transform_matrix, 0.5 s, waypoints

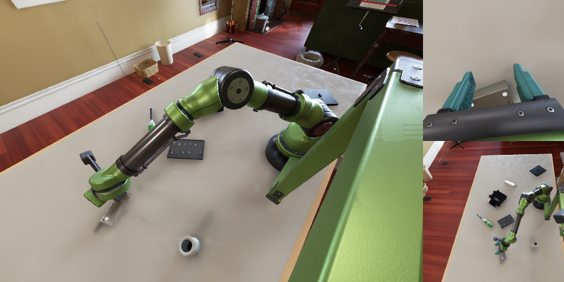R 382 537 62, 56 21 -80, 18 -97 -13, 66. Camera 28 444 537, 38 -45 -81, -76 -65 0
matrix: 0.810 0.184 0.556 0.382 0.074 -0.974 0.215 0.537 0.581 -0.133 -0.803 0.062; gripper: 0.066

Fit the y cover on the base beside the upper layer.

matrix: 0.717 0.357 0.599 0.375 0.269 -0.934 0.235 0.588 0.644 -0.007 -0.765 0.043
